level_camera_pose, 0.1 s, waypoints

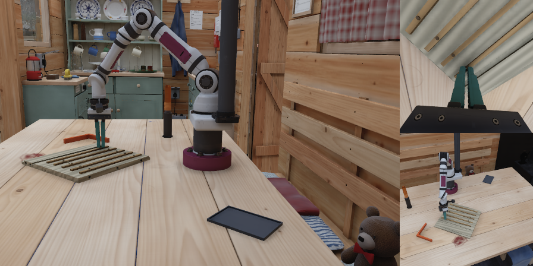R -367 354 1341, 0 100 0, -99 0 -17, 5. Camera 1149, 1 22 98, 100 -2 0
R408588585500600500401500483005

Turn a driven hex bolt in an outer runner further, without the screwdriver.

R408589585500600499408500462000
